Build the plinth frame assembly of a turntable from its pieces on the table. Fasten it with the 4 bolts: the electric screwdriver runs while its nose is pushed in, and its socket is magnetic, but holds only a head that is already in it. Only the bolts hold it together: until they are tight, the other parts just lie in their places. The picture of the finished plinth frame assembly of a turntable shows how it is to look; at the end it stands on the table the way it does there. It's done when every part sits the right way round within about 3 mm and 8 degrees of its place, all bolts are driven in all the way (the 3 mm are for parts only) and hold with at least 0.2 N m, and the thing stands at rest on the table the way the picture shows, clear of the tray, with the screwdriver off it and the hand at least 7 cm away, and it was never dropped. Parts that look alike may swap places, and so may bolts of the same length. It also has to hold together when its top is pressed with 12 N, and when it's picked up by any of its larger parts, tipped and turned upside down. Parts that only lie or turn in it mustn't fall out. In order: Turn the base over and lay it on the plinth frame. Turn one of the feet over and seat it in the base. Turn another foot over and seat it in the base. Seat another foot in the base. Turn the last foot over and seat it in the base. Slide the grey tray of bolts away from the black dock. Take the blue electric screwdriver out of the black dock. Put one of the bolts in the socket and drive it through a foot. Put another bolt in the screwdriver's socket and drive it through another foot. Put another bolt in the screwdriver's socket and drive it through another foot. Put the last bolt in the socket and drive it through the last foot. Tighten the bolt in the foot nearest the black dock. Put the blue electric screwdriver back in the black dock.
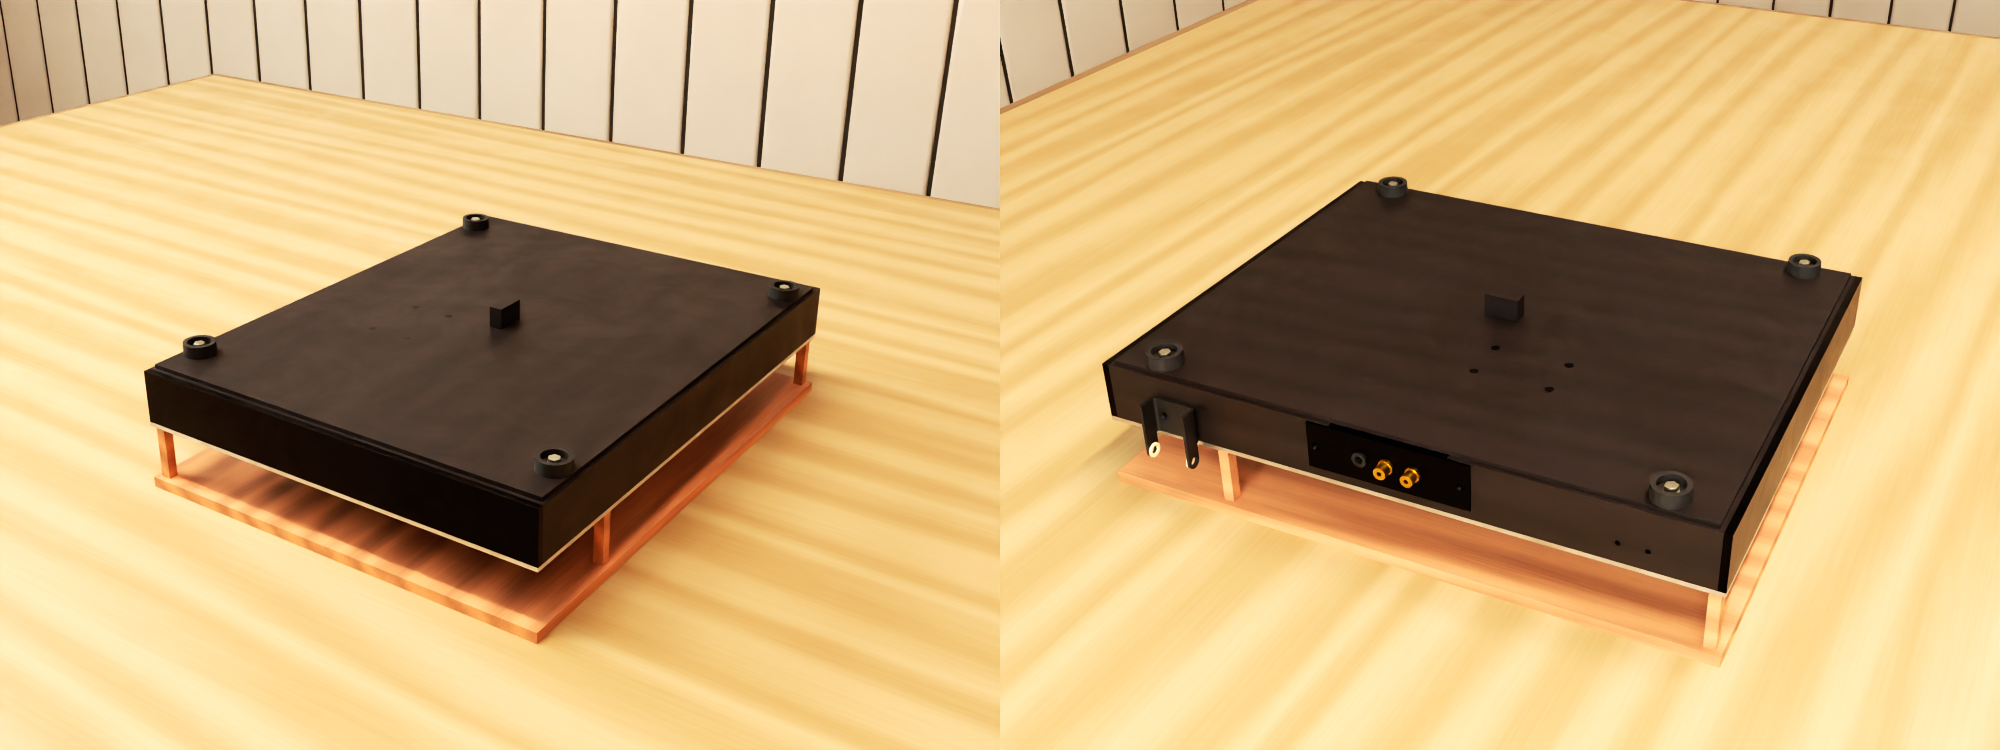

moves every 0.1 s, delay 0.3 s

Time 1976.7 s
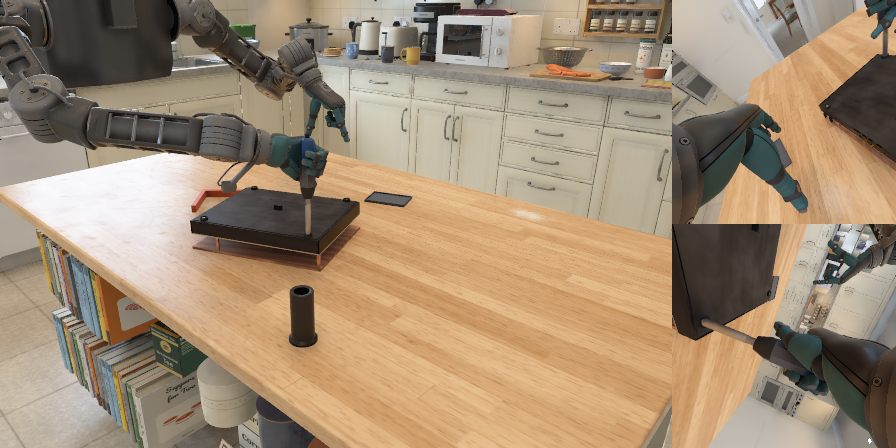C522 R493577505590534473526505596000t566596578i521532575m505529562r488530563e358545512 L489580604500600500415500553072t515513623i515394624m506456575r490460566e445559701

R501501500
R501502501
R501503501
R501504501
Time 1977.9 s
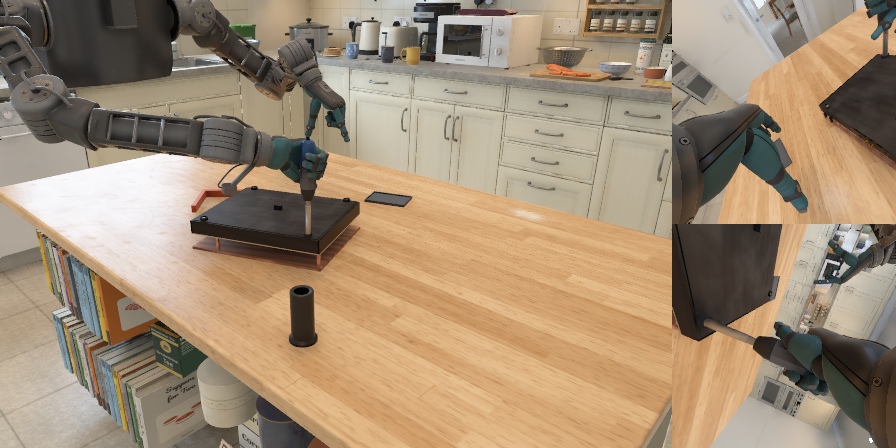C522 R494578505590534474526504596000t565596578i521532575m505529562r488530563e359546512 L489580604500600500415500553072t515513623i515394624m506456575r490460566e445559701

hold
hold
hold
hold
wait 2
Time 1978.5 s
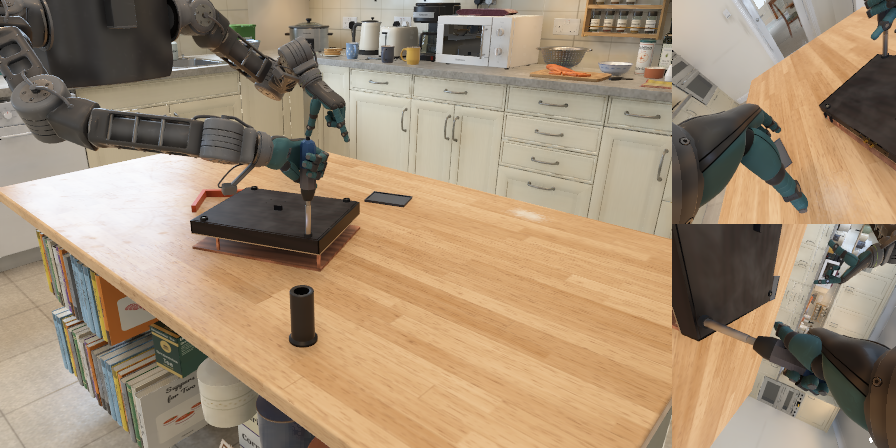C522 R494578504590534474527504596000t565596578i521532575m505529562r488530563e359546512 L489580604500600500415500553072t515513623i515394624m506456575r490460566e445559701

hold
hold
hold
hold
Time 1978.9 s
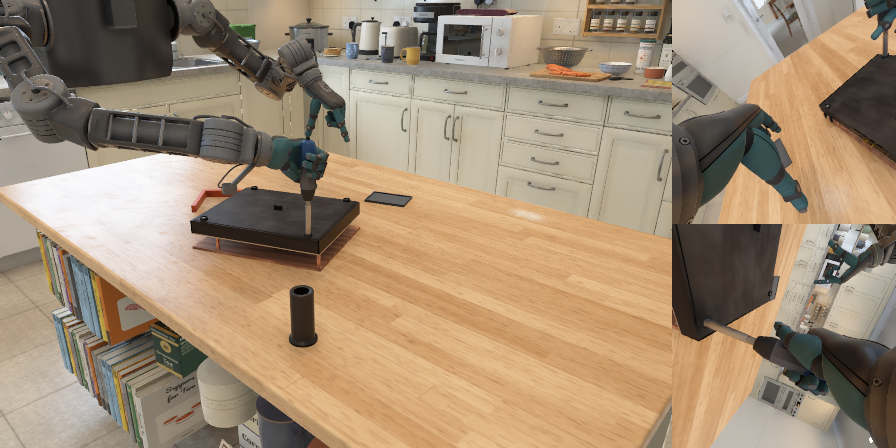C522 R494578504590534474527504596000t565596578i521532575m505529562r488530563e359546512 L489580604500600500415500553072t515513623i515394624m506456575r490460566e445559701

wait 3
R500503501
R500504501
hold
R500504501
R500504501
hold
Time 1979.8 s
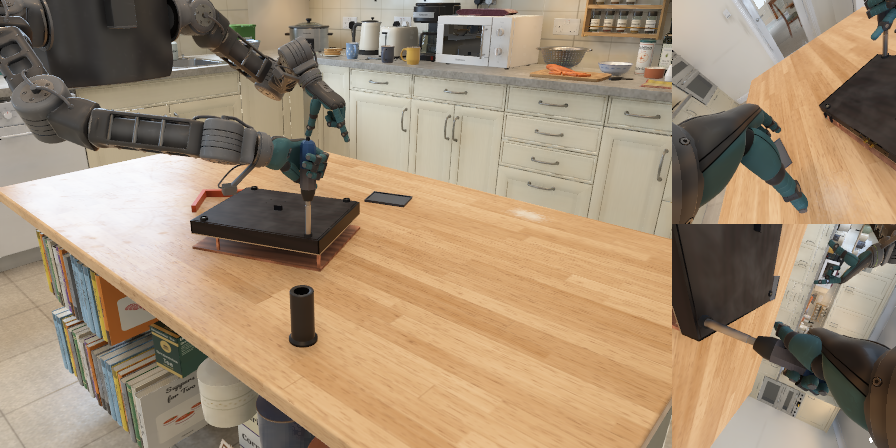C522 R494578504590534474527504596000t565596578i521532575m505529562r488530563e359546513 L489580604500600500415500553072t515513623i515394624m506456575r490460566e445559701

hold
hold
hold
R500504501
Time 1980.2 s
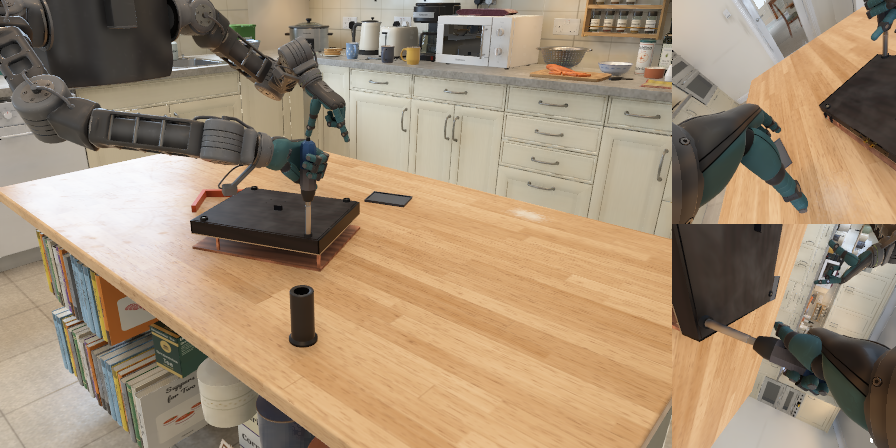C522 R494578504590534474526504596000t565596578i521532575m505529562r488530563e359546513 L489580604500600500415500553072t515513623i515394624m506456575r490460566e445559701

hold
R500504501
hold
hold
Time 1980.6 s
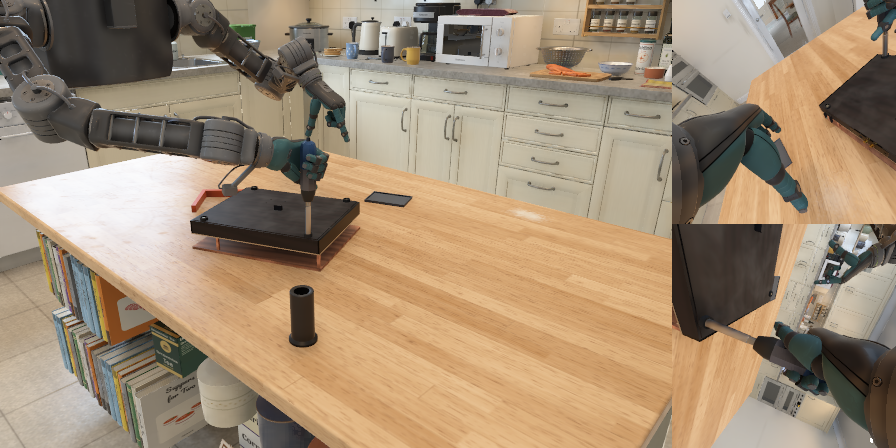C522 R494578504590534474526504596000t565596578i521532575m505529562r488530563e359546513 L489580604500600500415500553072t515513623i515394624m506456575r490460566e445559701

hold
hold
R500504500
hold
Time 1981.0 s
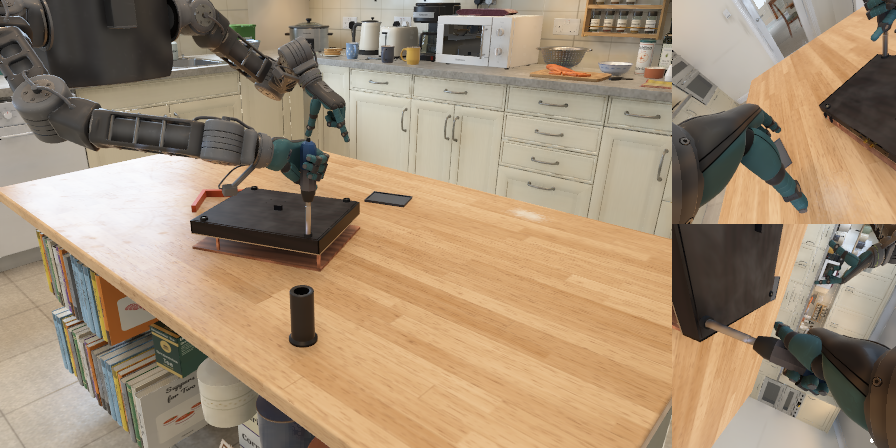C522 R494579504590535474526504596000t566596578i521532575m505529562r488530563e359546513 L489580604500600500415500553072t515513623i515394624m506456575r490460566e445559701

hold
hold
hold
hold
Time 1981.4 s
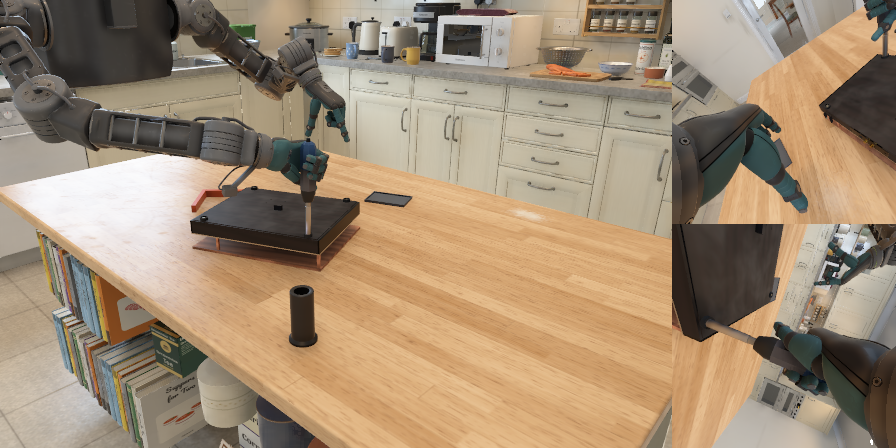C522 R494579504590535475525504597000t566596578i521532576m505529563r488530563e359546513 L489580604500600500415500553072t515513623i515394624m506456575r490460566e445559701

hold
hold
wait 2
R499502500
R499501500
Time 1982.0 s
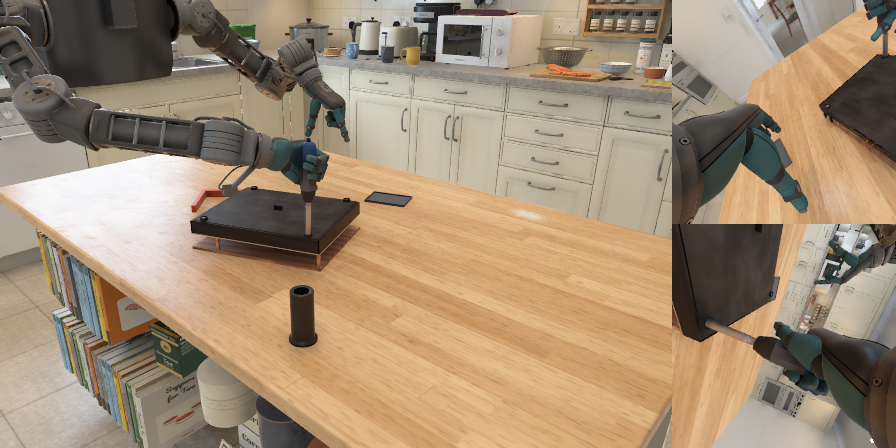C522 R494579504590535474526504596000t566596578i521532575m505529562r488530563e359546513 L489580604500600500415500553072t515513623i515394624m506456575r490460566e445559701

R499499500
R499498501
R499497501
R500495500
R501492500
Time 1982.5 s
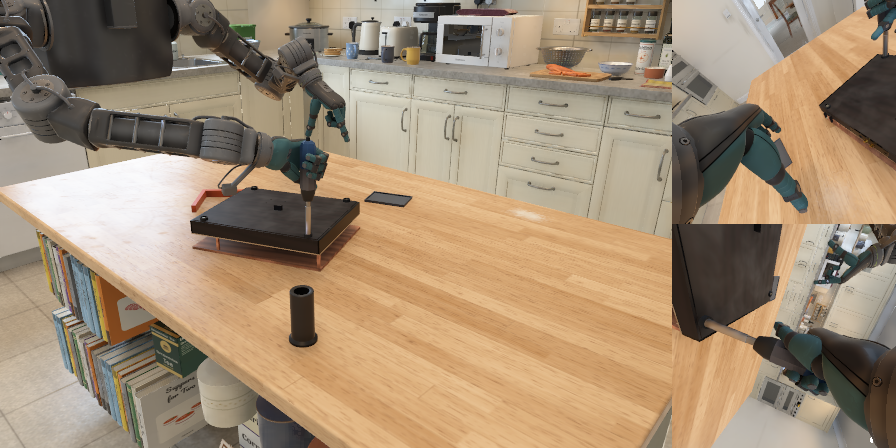C522 R493578504590534474526504596000t566596578i521532575m505529562r488530563e359546513 L489580604500600500415500553072t515513623i515394624m506456575r490460566e445559701

R501487500
R500484499
R500485499
R500488499
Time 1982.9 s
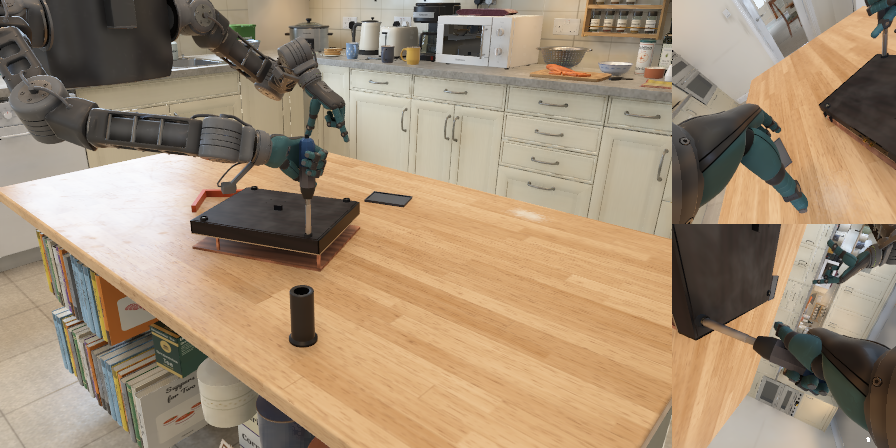C522 R493576505591533474526504596000t566596578i521532575m505529562r489530563e358546512 L489580604500600500415500553072t515513623i515394624m506456575r490460566e445559701

R501492500
hold
hold
hold
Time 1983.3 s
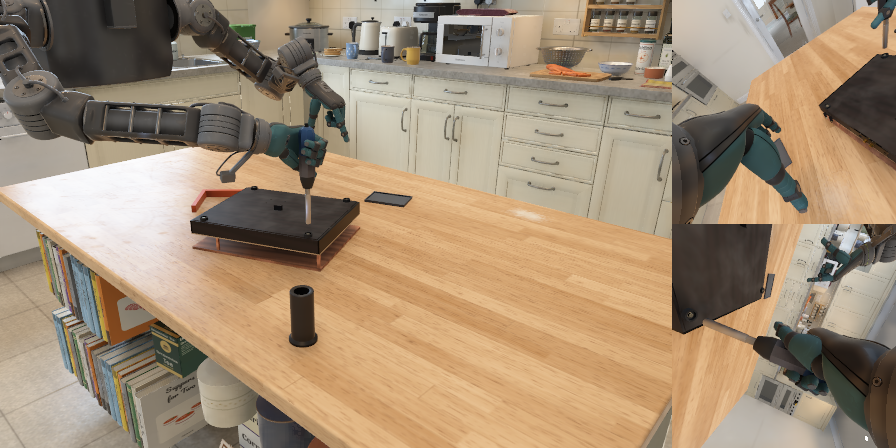C522 R493571504591533473527504596000t566596578i521532575m505529562r489530563e357543510 L489580604500600500415500553072t515513623i515394624m506456575r490460566e445559701

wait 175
B500500503
B500500515
B500499532
B500499550
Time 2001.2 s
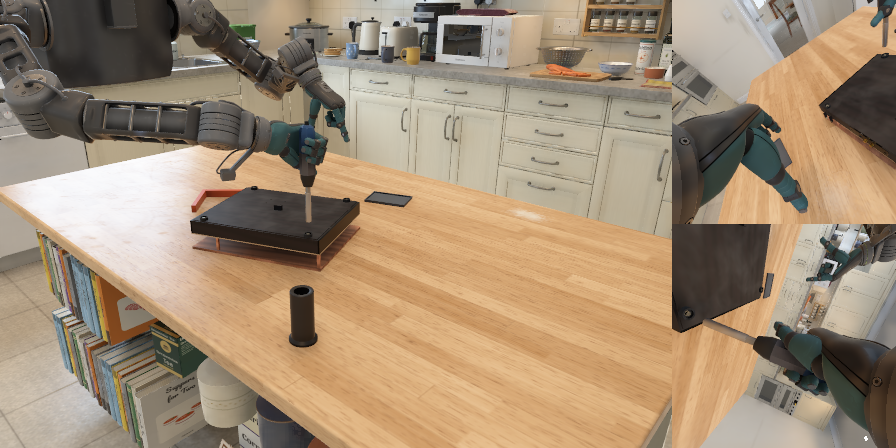C522 R493571504591533474527504596000t566596578i521532575m505529562r489530563e357543510 L489580604500600500415500553072t515513623i515394624m506456575r490460566e445559701

B500500561
B500500565
R500499500 B500500560
B500500548
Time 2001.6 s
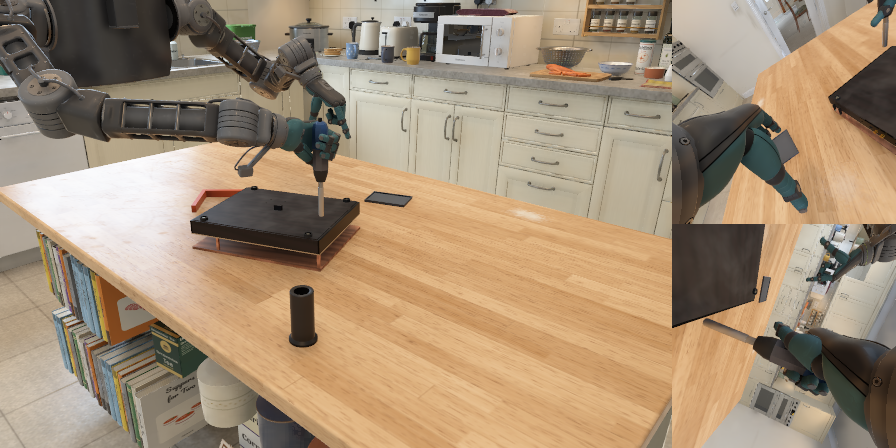C522 R502571516592533481519504598000t566596578i521532575m505529562r489530563e366543511 L490580615500600500411500546072t515513623i515394624m506456575r490460566e439559709

B500500529
hold
hold
hold
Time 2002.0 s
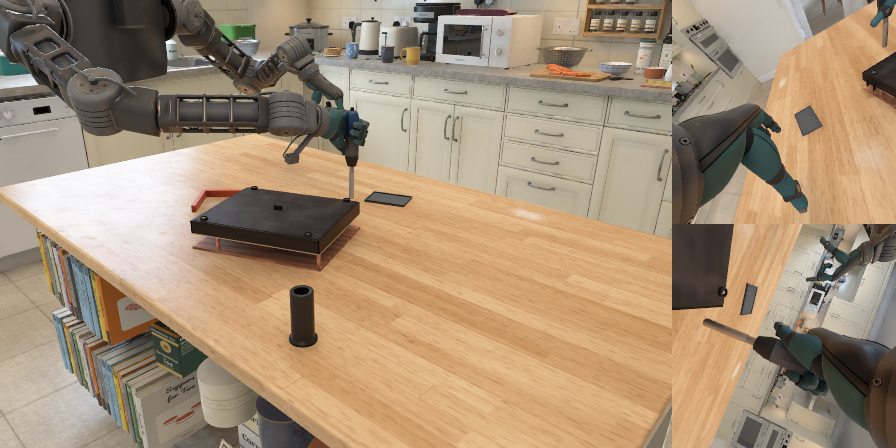C522 R518570544594533496502504600000t566596578i521532575m505529562r489530563e384543516 L489580639500600500405500530072t515513623i515394624m506456575r490460566e423559723

hold
hold
hold
hold
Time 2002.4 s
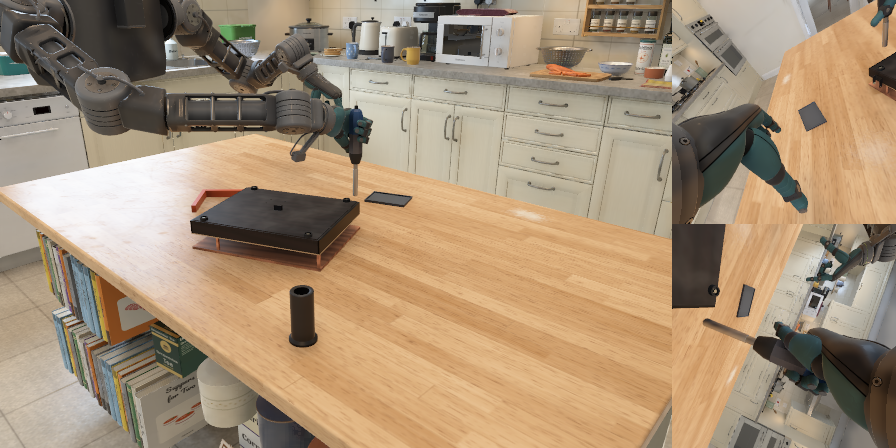C522 R519570546594533498501504600000t566596578i521532575m505529562r489530563e386543516 L488580642500600500404500528072t515513623i515394624m506456575r490460566e421559724

hold
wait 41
Re501492496
Re502485492
Re503481491
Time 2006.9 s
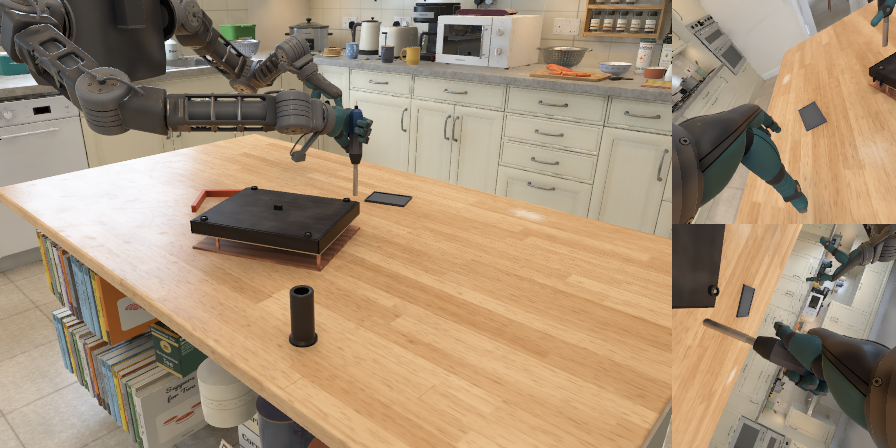C522 R519570547594533498500504600000t566596578i521532575m505529562r489530563e386543516 L489580642500600500404500528072t515513623i515394624m506456575r490460566e421559724

Re503481492
Re504481494
Re504482495
Re504482497
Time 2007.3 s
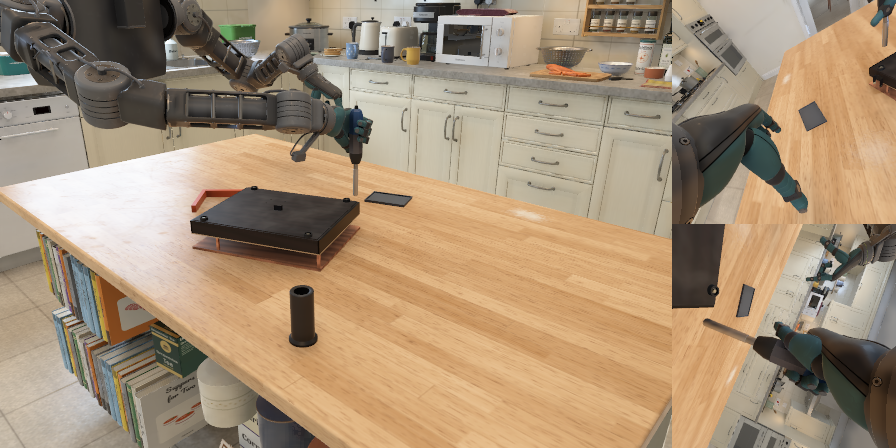C522 R519570547594533498501504600000t566596578i521532575m505529562r489530563e387538514 L489580642500600500404500528072t515513623i515394624m506456575r490460566e421559724

Re504482498
Re505482498
Re505483499
Re505484500
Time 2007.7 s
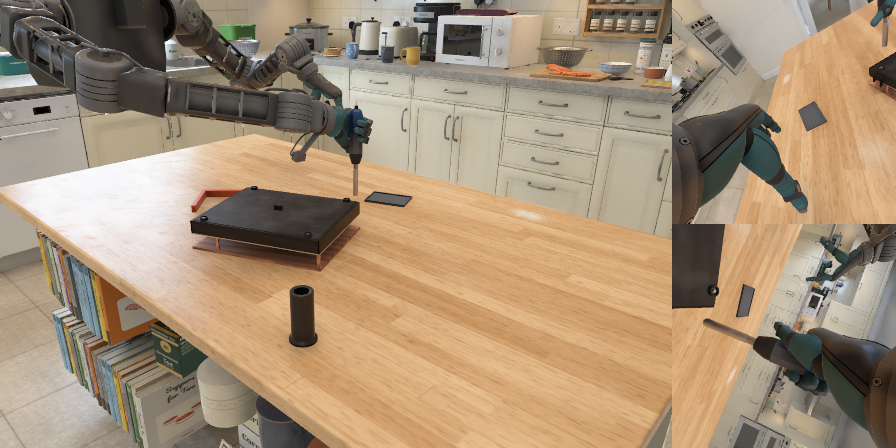C522 R519570547594533498500504600000t566596578i521532575m505529562r489530563e388532512 L489580642500600500404500528072t515513623i515394624m506456575r490460566e421559724

Re505483501
Re505484502
Re505483502
Re506483503
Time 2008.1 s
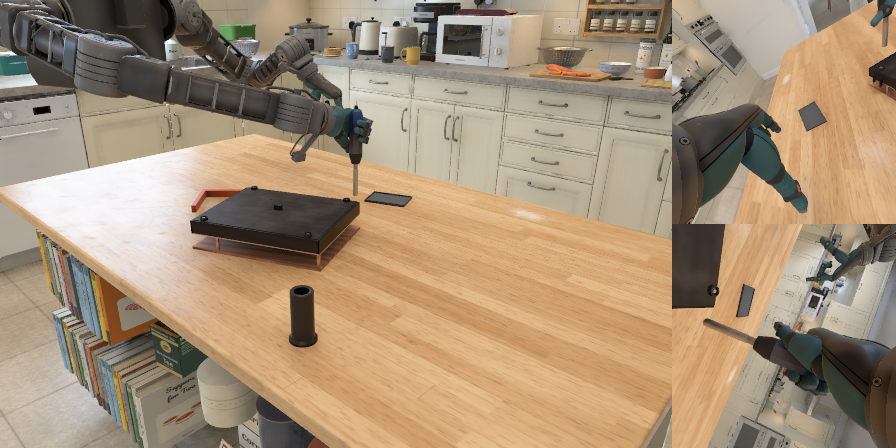C522 R519570547594533498500504600000t566596578i521532575m505529562r489530563e390525511 L489580642500600500404500528072t515513623i515394624m506456575r490460566e421559724

hold
Re502492502
hold
hold
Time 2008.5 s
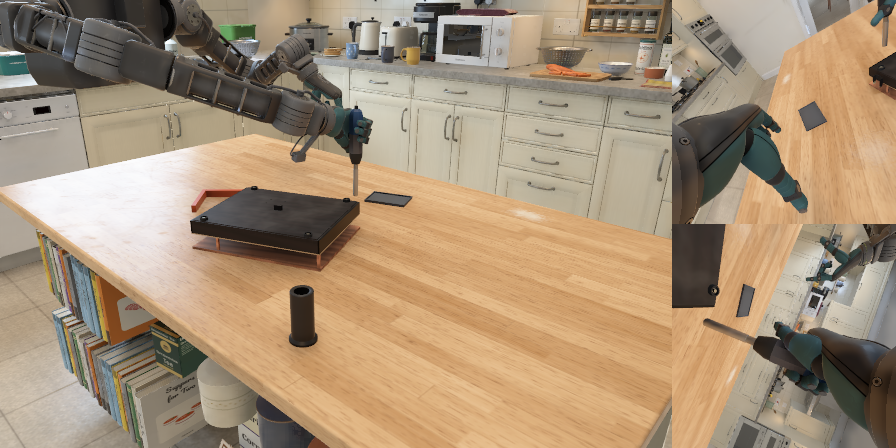C522 R519571547594533498500504600000t566596578i521532575m505529562r489530563e392519512 L488581642499600500404500528072t515513623i515394624m506456575r490460566e421559724

hold
hold
hold
hold
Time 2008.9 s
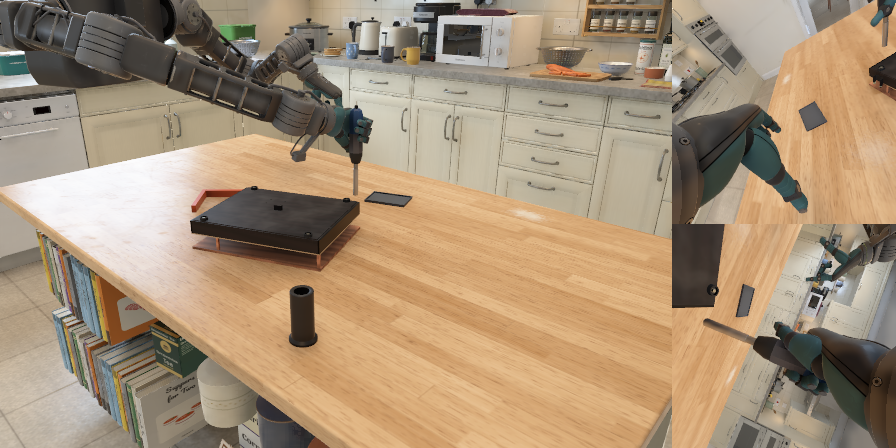C522 R519570547594533498500504600000t566596578i521532575m505529562r489530563e392517513 L489580642500600500404500528072t515513623i515394624m506456575r490460566e421559724

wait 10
R500499499
R499497495500502501500
R497495489500504501500
R494492478500508500500
R492491469500511500500
R491492460500514501500
R492493455500516501500
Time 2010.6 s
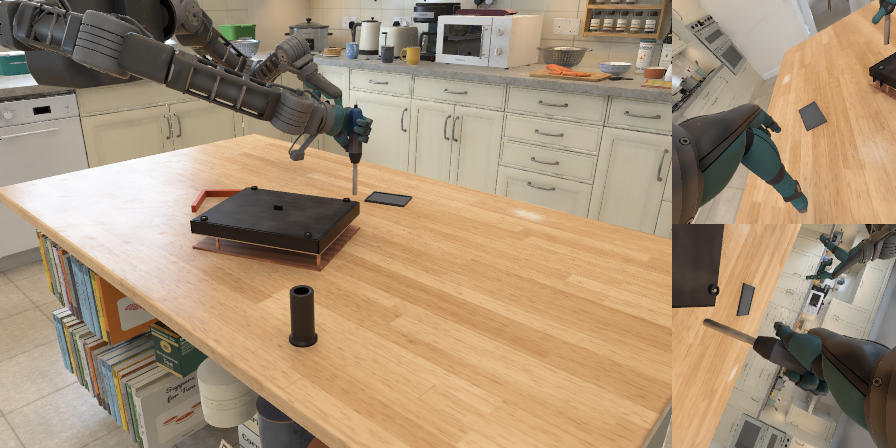C522 R518569545594533496503504600000t566596578i521532575m505529562r489530563e391517511 L489580642500600500404500528072t515513623i515394624m506456575r490460566e421559724

R490494452500518500500
R488494451500518500500
R485495451500518500500
R486496451500518500500
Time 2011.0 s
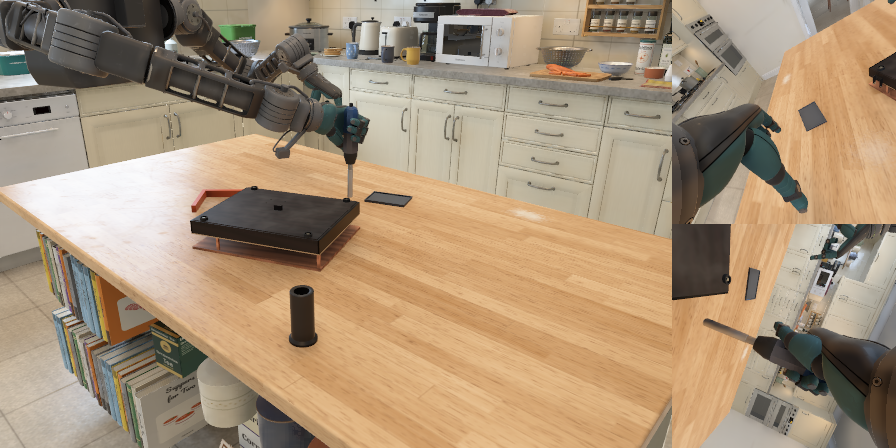C522 R515566529592533478521504598000t566596578i521532575m505529562r489530563e384516503 L489580642500600500404500528072t515513623i515394624m506456575r490460566e421559724

R486498451501518500500
R486497450501518500500
R486497450500518500500
R487496451500518501500e486515495
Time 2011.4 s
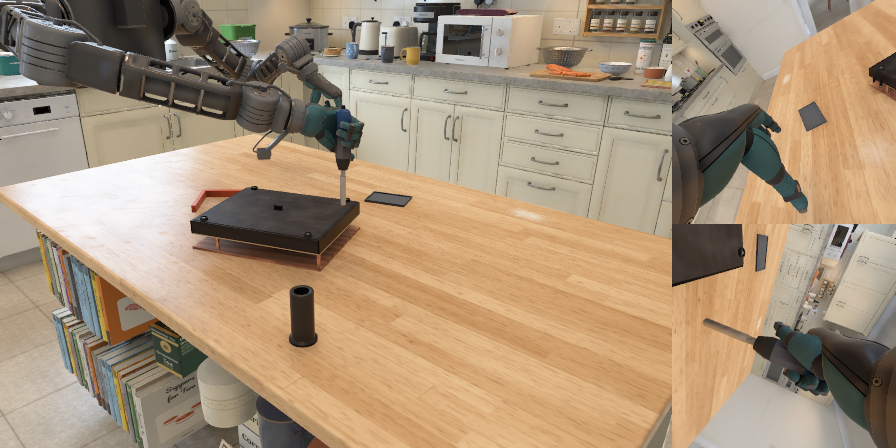C522 R509565508583533456546504589000t566596578i521532575m505529562r489530563e374519495 L489580642500600500404500528072t515513623i515394624m506456575r490460566e421559724

R488496452500519500500e489515497
R487497453500519500500
R485498452500519500500
R484498451500519500500
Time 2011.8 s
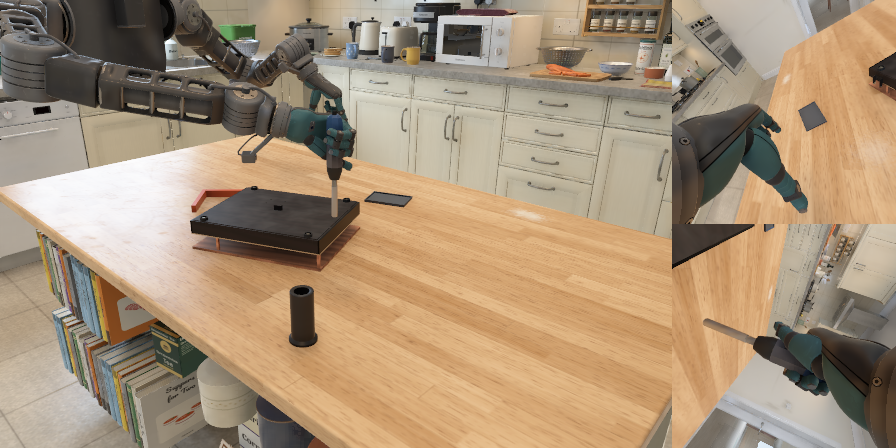C522 R503564487570533436566504575000t566596578i521532575m505529562r489530563e367525492 L489580642500600500404500528072t515513623i515394624m506456575r490460566e421559724

R483498450500519500500r500502496
R483498450501519500500
R484500451501519500500
R485503452500519500500r500502496e507501504
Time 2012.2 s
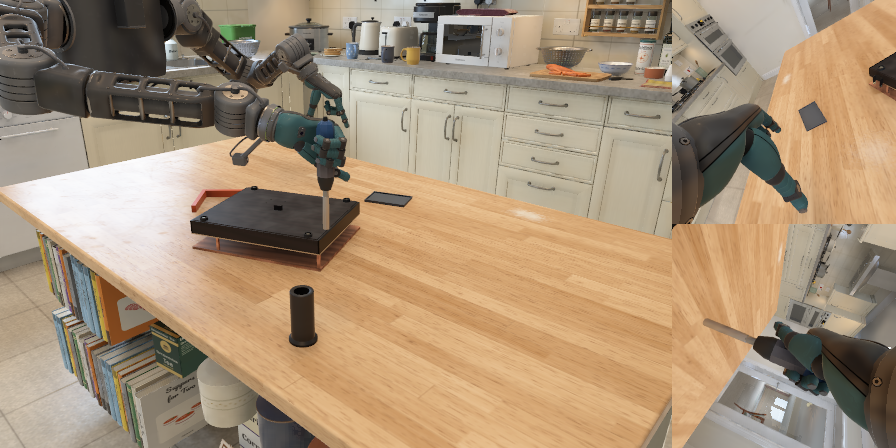C522 R496563466551533420584504555000t566596578i521532575m505529562r489530562e364529491 L489580642500600500404500528072t515513623i515394624m506456575r490460566e421559724

R485506454500518500500
R485507457500517500500
R486509465501514500500r500502495
R490509476500511500500
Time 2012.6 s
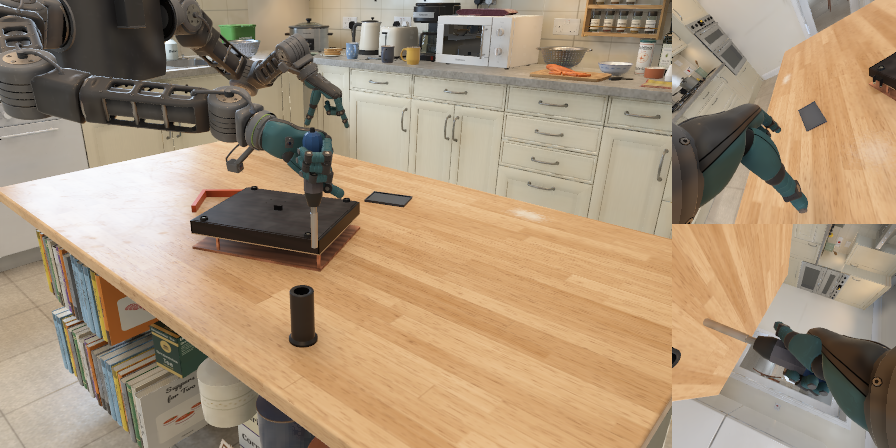C522 R489563446528533410595503530000t566596578i521532575m505529562r489530562e364531492 L489580642500600500404500528072t515513623i515394624m506456575r490460566e421559724

R494508486500507500500
R498507494
hold
R500501499
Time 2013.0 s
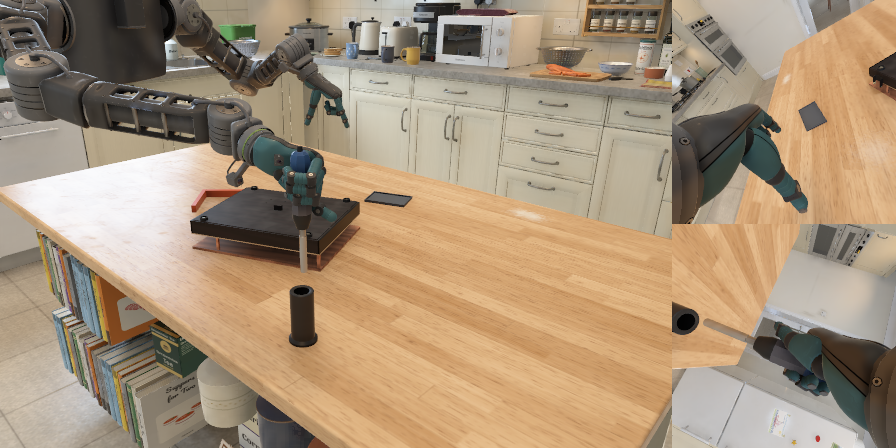C522 R482567431509533406599503510000t566596578i521532575m505529562r489529562e368532495 L489580642500600500404500528072t515513623i515394624m506456575r490460566e421559724

hold
R500499500501500500500
hold
hold
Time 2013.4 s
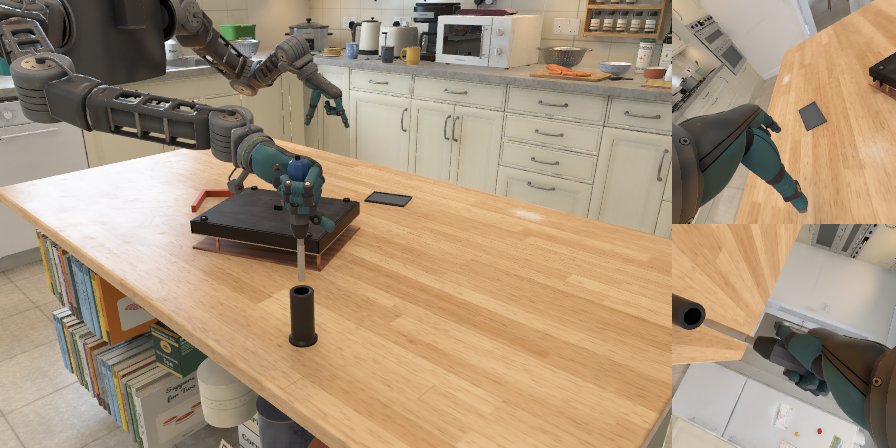C522 R482569429506533406600503508000t566596578i521532575m505529562r489529562e369533496 L489580642500600500404500528072t515513623i515394624m506456575r490460566e421559724

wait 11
R500501500
R500503500
R500506500
R500511501
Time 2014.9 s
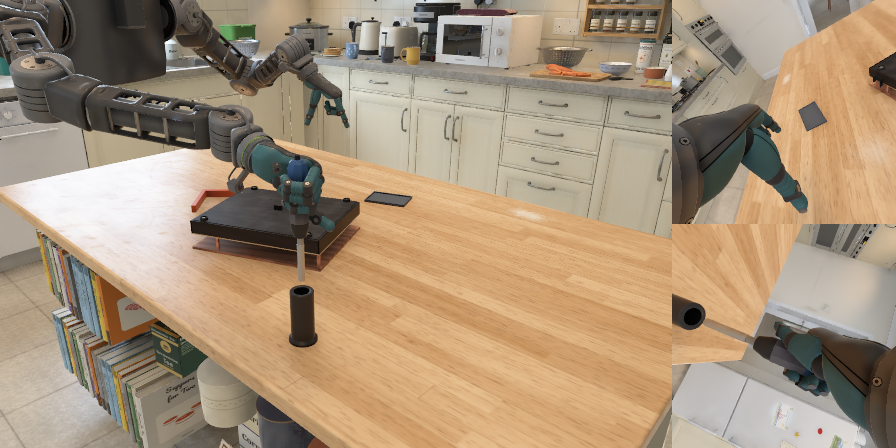C522 R481569429506533406600503508000t566596578i521532575m505529562r489529562e369533495 L489580642500600500404500528072t515513623i515394624m506456575r490460566e421559724

R500517501
R500522501
R499525500
R499525500
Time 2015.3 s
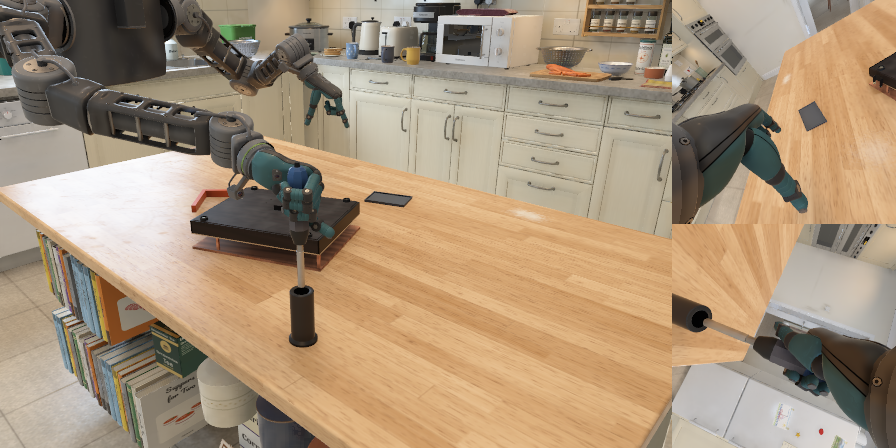C522 R481572429506534406600503508000t566596578i521532575m505529562r489529562e369534496 L489580642500600500404500528072t515513623i515394624m506456575r490460566e421559724

R500524501
R501524501
R501521500
R501515499
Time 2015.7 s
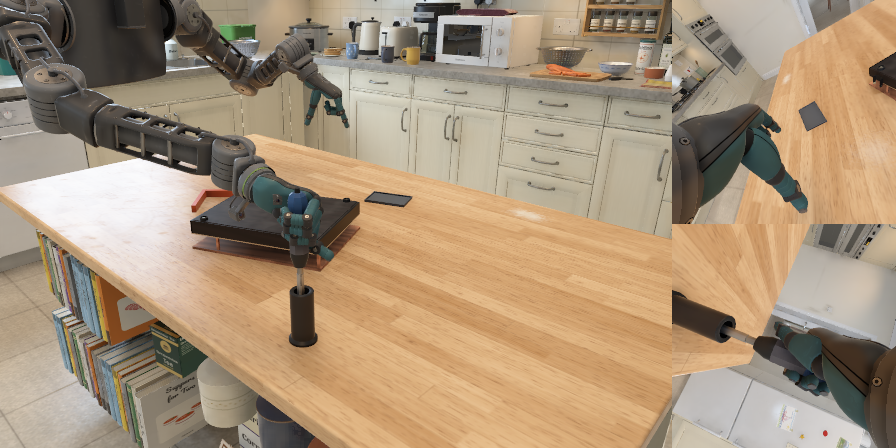C522 R481582429506533406600503508000t566596578i521532575m505529562r489529561e371538499 L489580642500600500404500528072t515513623i515394624m506456575r490460566e421559724

R501508499
R501503499
hold
hold
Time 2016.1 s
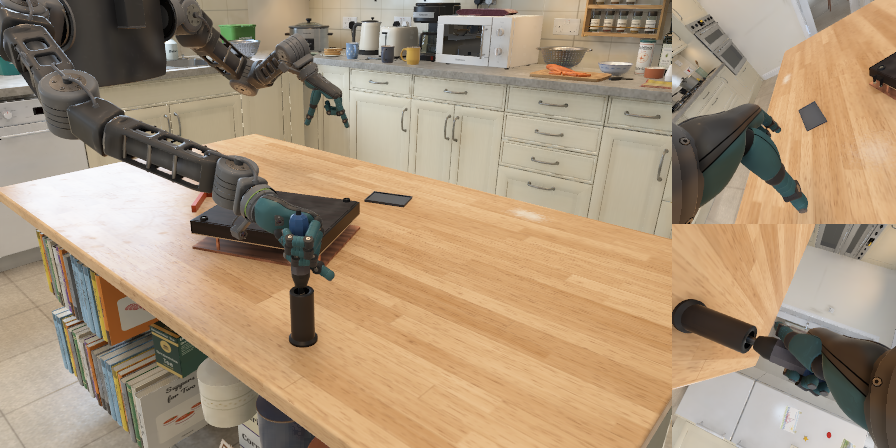C522 R481590429506534406600503508000t566596578i521532575m505529562r489529561e375542504 L489580642500600500404500528072t515513623i515394624m506456575r490460566e421559724

R500499500
hold
hold
hold
hold
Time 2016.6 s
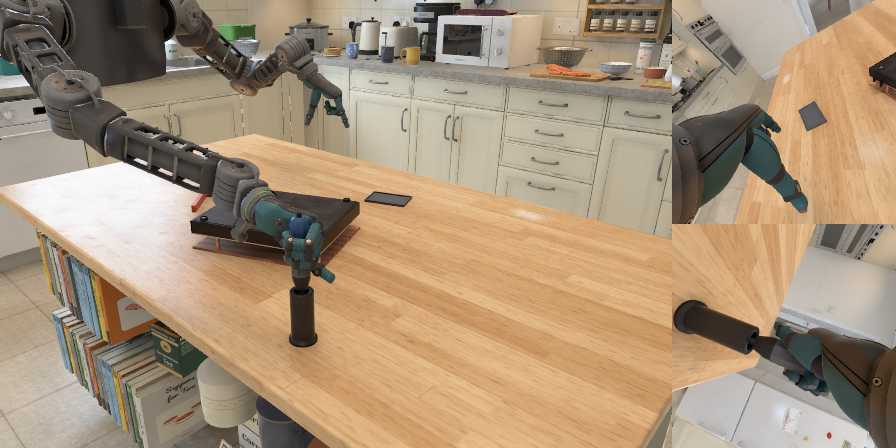C522 R481591429507533406600503508000t566596578i521532575m505529562r489529561e375542504 L489580642500600500404500528072t515513623i515394624m506456575r490460566e421559724

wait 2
R500500500
hold
R500502500
R501503500
R501504500
R500503499
R500504499
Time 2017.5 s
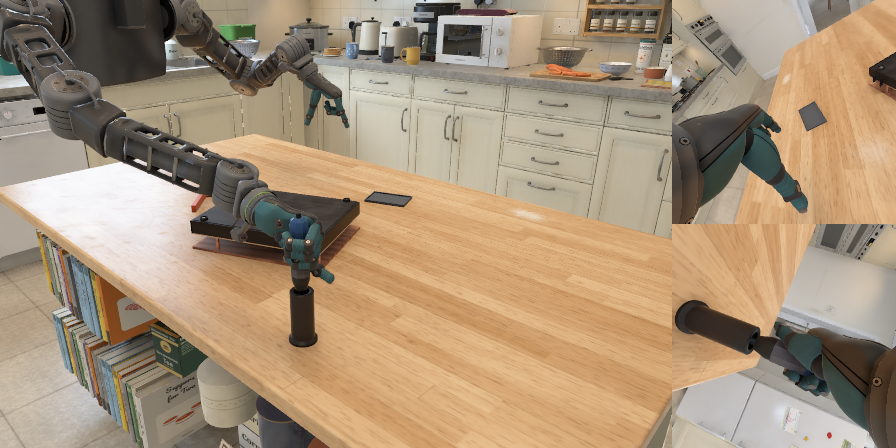C522 R481591429506533406600503508000t566596578i521532575m505529562r489529561e375542504 L489580642500600500404500528072t515513623i515394624m506456575r490460566e421559724

R501504500
R501504501
R500504500
R500504499
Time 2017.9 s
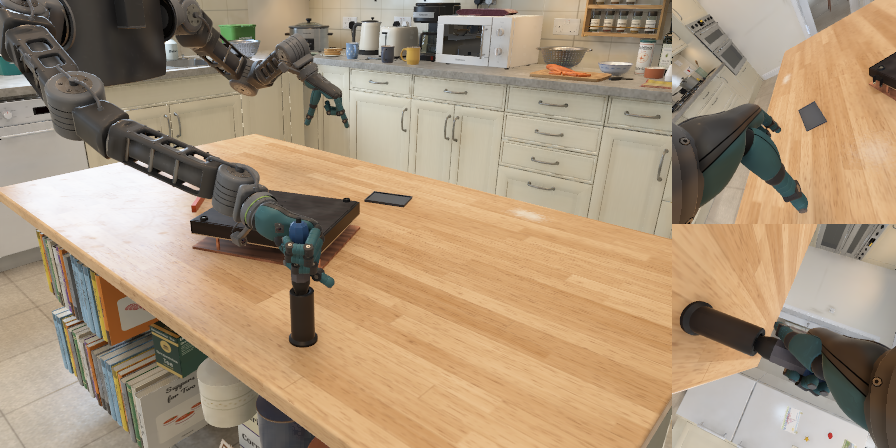C522 R481593429506534406600503508000t566596578i521532575m505529562r489529561e376543506 L489580642500600500404500528072t515513623i515394624m506456575r490460566e421559724

R500504499
R500503500
R500499500
hold
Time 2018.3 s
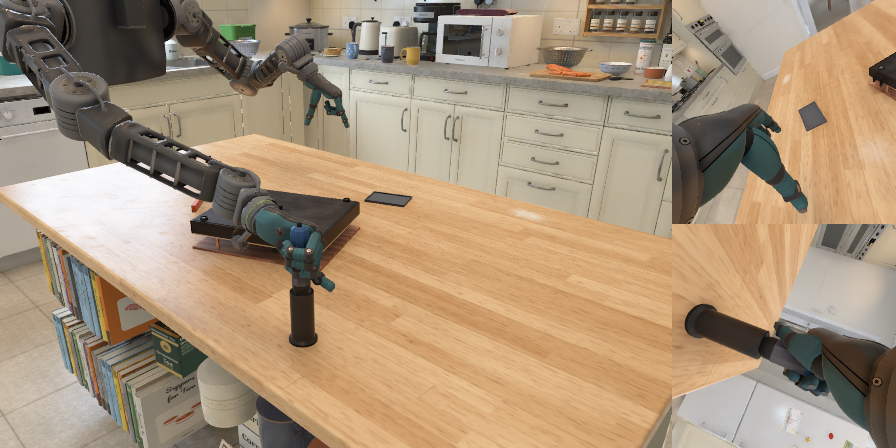C522 R481595429506534406600503508000t566596578i521532575m505529562r489529561e378543507 L489580642500600500404500528072t515513623i515394624m506456575r490460566e421559724

hold
hold
hold
hold
